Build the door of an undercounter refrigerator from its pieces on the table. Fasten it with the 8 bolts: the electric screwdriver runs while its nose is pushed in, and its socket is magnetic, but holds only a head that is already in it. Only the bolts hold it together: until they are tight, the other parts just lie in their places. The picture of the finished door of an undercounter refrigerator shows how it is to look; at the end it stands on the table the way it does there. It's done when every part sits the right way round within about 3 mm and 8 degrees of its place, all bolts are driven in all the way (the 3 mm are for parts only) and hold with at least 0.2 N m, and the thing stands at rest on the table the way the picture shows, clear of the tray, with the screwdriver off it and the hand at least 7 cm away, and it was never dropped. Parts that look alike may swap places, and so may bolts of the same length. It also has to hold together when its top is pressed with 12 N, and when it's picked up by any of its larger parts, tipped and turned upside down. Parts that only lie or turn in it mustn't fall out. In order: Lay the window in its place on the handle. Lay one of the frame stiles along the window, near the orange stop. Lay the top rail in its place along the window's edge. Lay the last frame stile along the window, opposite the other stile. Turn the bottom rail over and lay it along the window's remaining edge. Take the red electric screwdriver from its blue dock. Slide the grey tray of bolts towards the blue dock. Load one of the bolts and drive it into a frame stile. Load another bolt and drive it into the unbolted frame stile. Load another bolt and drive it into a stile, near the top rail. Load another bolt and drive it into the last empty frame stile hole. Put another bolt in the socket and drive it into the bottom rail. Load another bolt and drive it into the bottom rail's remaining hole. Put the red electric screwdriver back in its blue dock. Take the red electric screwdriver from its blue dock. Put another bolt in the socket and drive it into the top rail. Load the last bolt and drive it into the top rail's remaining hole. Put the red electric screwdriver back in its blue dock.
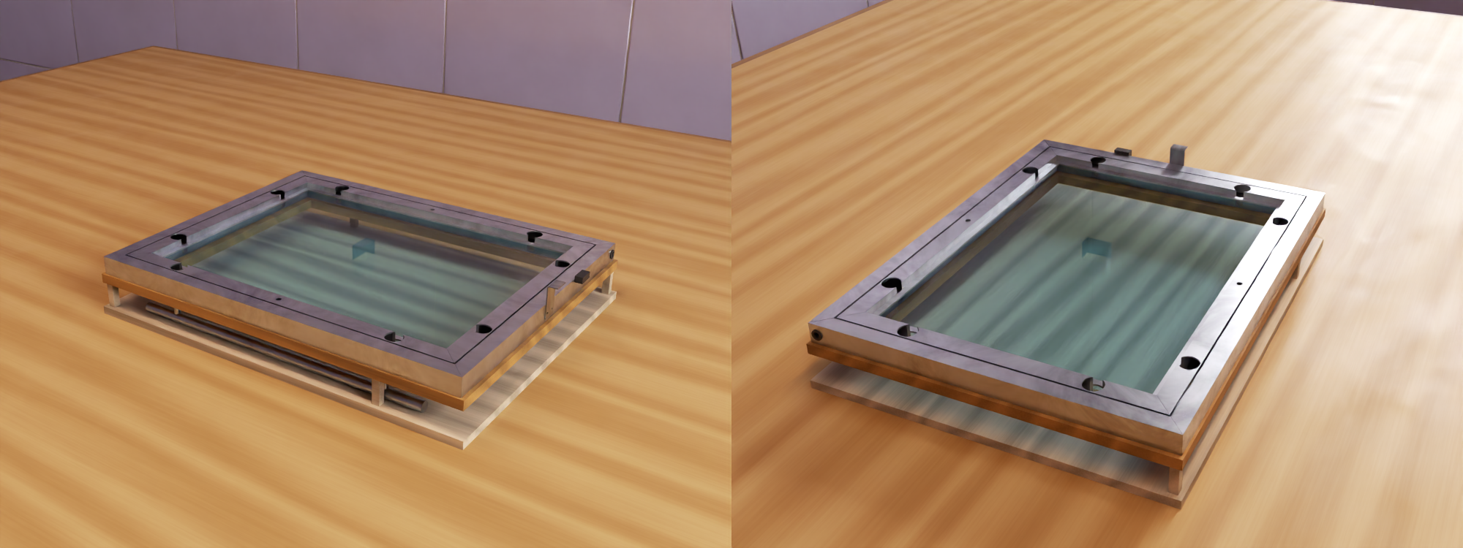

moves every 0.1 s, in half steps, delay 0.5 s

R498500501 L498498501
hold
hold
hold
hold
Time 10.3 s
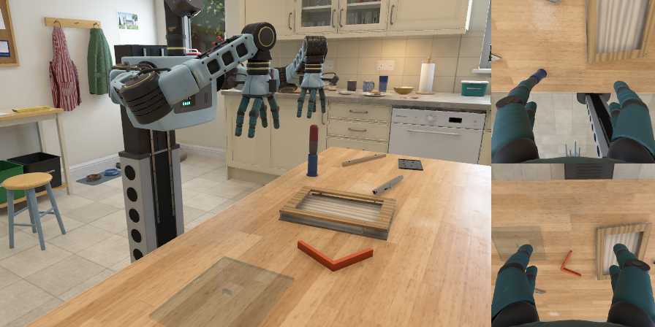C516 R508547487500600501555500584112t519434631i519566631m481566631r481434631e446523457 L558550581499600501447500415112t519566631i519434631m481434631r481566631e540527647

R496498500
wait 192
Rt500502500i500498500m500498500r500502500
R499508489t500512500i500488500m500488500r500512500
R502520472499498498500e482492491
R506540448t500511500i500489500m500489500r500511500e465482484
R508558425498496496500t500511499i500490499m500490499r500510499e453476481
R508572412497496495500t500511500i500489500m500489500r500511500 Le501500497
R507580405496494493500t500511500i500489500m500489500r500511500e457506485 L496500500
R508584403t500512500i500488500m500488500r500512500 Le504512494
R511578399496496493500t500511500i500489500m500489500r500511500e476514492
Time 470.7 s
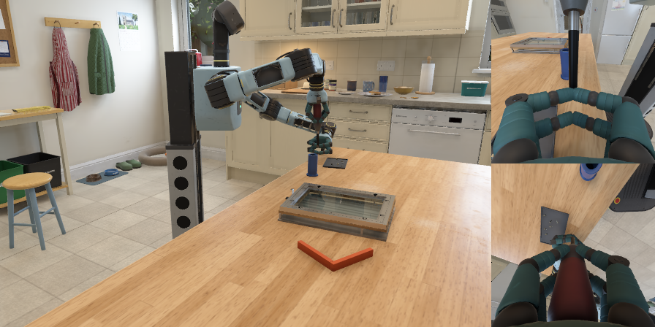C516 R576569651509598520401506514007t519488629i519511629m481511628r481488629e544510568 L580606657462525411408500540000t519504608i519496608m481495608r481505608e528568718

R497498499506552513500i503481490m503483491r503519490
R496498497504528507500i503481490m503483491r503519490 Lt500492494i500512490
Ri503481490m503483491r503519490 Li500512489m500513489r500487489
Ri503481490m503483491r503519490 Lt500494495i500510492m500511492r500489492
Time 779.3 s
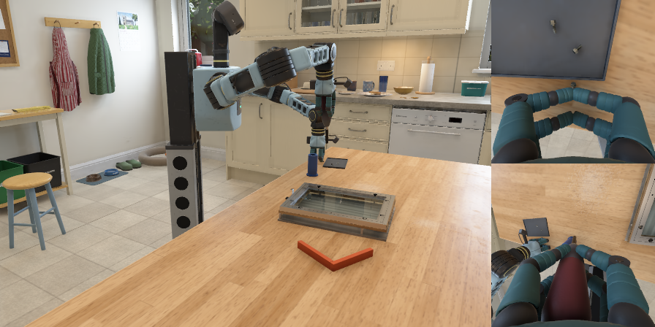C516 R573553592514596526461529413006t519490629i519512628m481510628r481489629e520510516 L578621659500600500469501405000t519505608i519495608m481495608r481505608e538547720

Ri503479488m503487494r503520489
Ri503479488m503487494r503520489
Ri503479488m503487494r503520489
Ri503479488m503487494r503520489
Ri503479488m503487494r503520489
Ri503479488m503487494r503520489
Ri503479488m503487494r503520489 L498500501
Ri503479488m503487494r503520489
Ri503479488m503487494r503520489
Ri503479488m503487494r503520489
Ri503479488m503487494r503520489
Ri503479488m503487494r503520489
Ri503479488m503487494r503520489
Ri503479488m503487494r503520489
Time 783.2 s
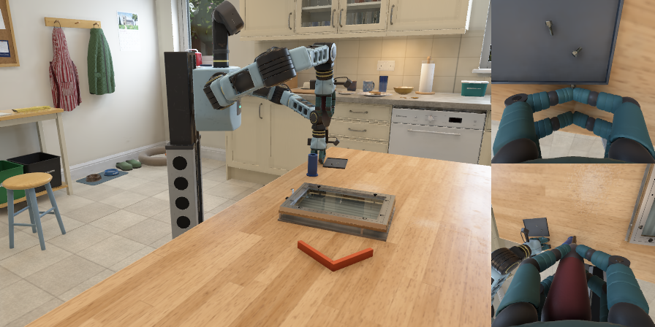C516 R573553592514596525461529413006t519489629i519512628m481510628r481489629e521510516 L580623659499600501467501405000t519505608i519495608m481495608r481505608e538548719

Ri503479488m503487494r503520489
Ri503479488m503487494r503520489 Lt500492494i500512490m500512490r500488490
Ri503479488m503487494r503520489 L499498498t500491492i500514487m500514488r500486488
Ri503479488m503487494r503520489 L497498499
Ri503479488m503487494r503520489 L496496500
Ri503479488m503487494r503520489 L494494501
Ri503479488m503487494r503520489 L492490502
Ri503479488m503487494r503520489 L492486502
Ri503479488m503487494r503520489 L492482502e499486503
Ri503479488m503487494r503520489 L494484501
Ri503479488m503487494r503520489
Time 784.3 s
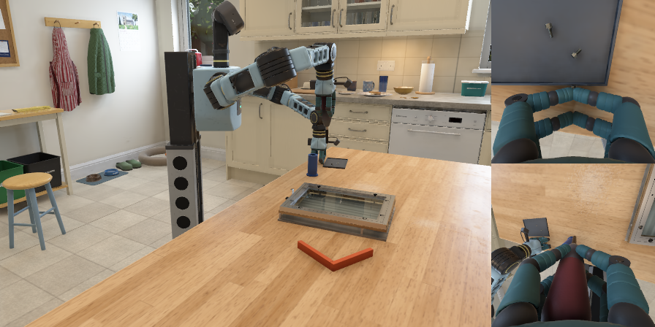C516 R573553592514596525461529413006t519490629i519512628m481510628r481489629e520510516 L580623658499600501467501405000t519505608i519495608m481495608r481505608e538548719

Ri503479488m503487494r503520489
Ri503479488m503487494r503520489
Ri503479488m503487494r503520489 L498498501
Ri503479488m503487494r503520490
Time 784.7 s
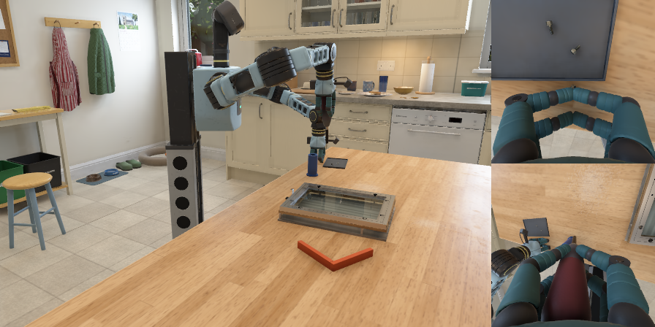C516 R573553592514596525461529413006t519490629i519512628m481510628r481489629e520509516 L579621659500600501467501405000t519505608i519495608m481495608r481505608e538547720

Ri503479488m503487494r503520490
Ri503479488m503487494r503520489
Ri503479488m503487494r503520489
Ri503479488m503487494r503520489
Ri503479488m503487494r503520489
Ri503479488m503487494r503520489
Ri503479488m503487494r503520489
Ri503479488m503487494r503520489
Ri503479488m503487494r503520489
Ri503479488m503487494r503520489
Ri503479488m503487494r503520489
Ri503479488m503487494r503520489
Ri503479488m503487494r503520489
Ri503479488m503487494r503520489
Ri503479488m503487494r503520489
Ri503479488m503487494r503520489
Ri503479488m503487494r503520489
Ri503479488m503487494r503520489
Ri503479488m503487494r503520489
Ri503479488m503487494r503520489
Ri503479488m503487494r503520489
Ri503479488m503487494r503520489
Ri503479488m503487494r503520489
Ri503479488m503487494r503520489
Ri503479488m503487494r503520489
Ri503479488m503487494r503520489
Ri503479488m503487494r503520489
Ri503479488m503487494r503520489
Ri503479488m503487494r503520489
Ri503479488m503487494r503520489
Ri503479488m503487494r503520489
Ri503479488m503487494r503520489
Ri503479488m503487494r503520489 L498498501500504500500
Ri503479488m503487494r503520489 L498498501500528500500
Ri503479488m503487494r503520489 L498498501500558500500
Ri503479488m503487494r503520489 L498500501500582500500
Ri503479488m503487494r503520489 L496500502499588498500
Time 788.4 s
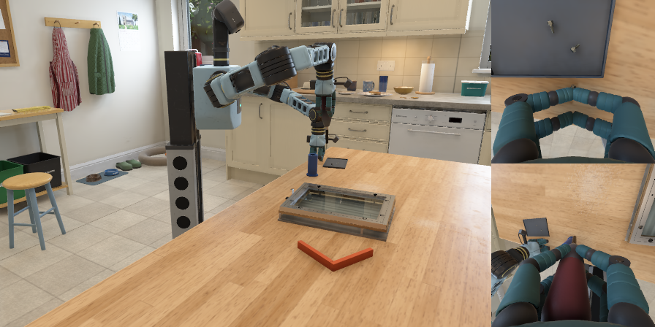C516 R573553592514596525461529413006t519489629i519512628m481509628r481489629e520509516 L579619659499600501467501405000t519505608i519495608m481495608r481505608e538546720

Ri503479488m503487494r503520489 L496496502495570498500
Ri503479488m503487494r503520489 L497492504488544497500
Ri503479488m503487494r503520489 L498488505477526498500
Ri503479488m503487494r503520489 L498486505470522497500
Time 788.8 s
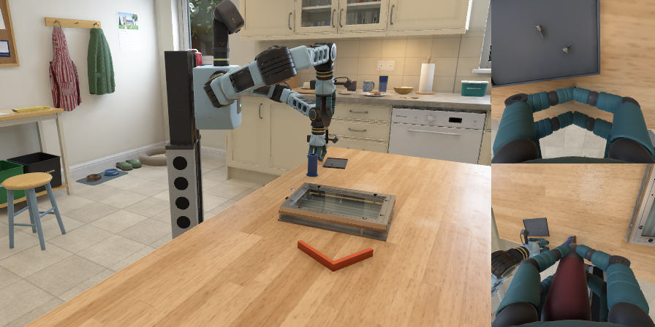C516 R573553592514596525461529413006t519489629i519512628m481509628r481489629e520509516 L579619659500600501449501414000t519505608i519495608m481495608r481505608e538546720

Ri503479488m503487494r503520489 L498482505464522495500
Ri503479488m503487494r503520489 L501482506462524494500e466496544
Ri503479488m503487494r503520489 L500482504460524495500
Ri503479488m503487494r503520489 L500482504460526495500
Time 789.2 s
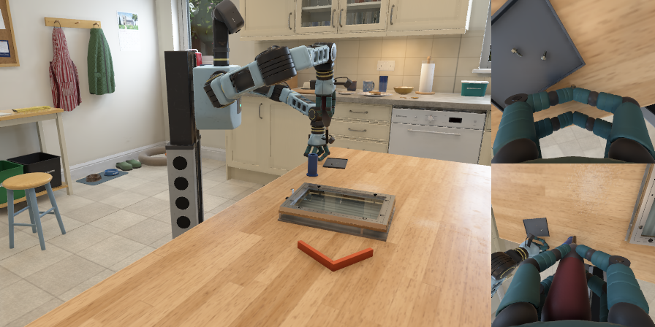C516 R573553592514596526461529413006t519489629i519512628m481509628r481489629e520509516 L579619659501600497420499440000t519505608i519495608m481495608r481505608e537545721

Ri503479488m503487494r503520489 L500482504460526495500
Ri503479488m503487494r503520489 L501484506462526494500
Ri503479488m503487494r503520489 L500484504462524494500
Ri503479488m503487494r503520489 L499484503462524494500
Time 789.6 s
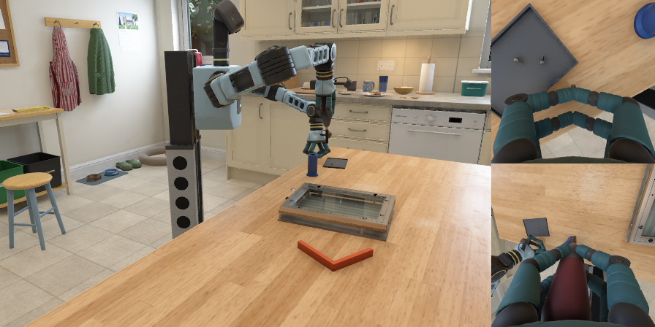C516 R573553592514596526461529413006t519489629i519512628m481509628r481489629e520509516 L579616659501597476413489452000t519505608i519495608m481495608r481505608e532545729

R497498504i503479488m503487494r503520489 L499486503462524494500
R497500512i503479488m503487494r503520489 L499488503460526495500
R499504534i503479488m503488494r503520489 L498488501460526495500
R501506557i503479488m503488494r503520489 L500488500460526495500
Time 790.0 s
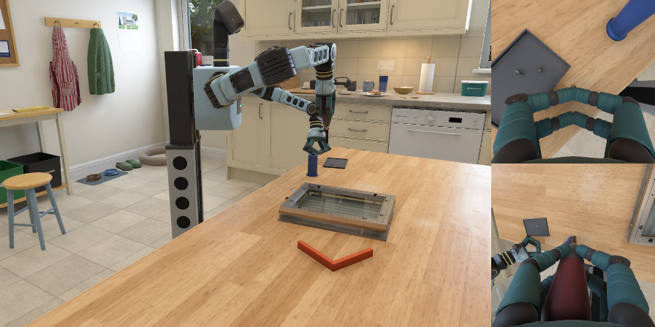C516 R573553592514596526461529413006t519489629i519512628m481509628r481489629e520509516 L580613659498589455406483470000t519505608i519495608m481495608r481505608e526546734

R501512584i503479488m503487494r503520489 L500490500462526494500
R500516605i503479488m503487494r503520489 L499490498462526494500
R500518618i503479488m503487494r503520489 L499492498462526494500
R501518624i503479488m503488494r503520489e557486594 L498492496462526494500
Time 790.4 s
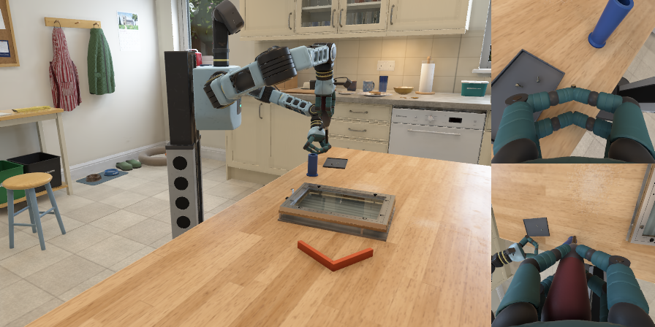C516 R573554593514596525461529413006t519489629i519512628m481510628r481489629e521509516 L580611659493577436403481488000t519505608i519496608m481495608r481505608e522549736

R502516626i503479488m503488494r503520489 L498492496460524495500
R502516626i503479488m503488494r503520489 L498490496460524495500
R500516623504500498500i503479488m503488494r503520489 L496490495462524494500
R498516614i503479488m503488494r503520489 L496494495463524493500
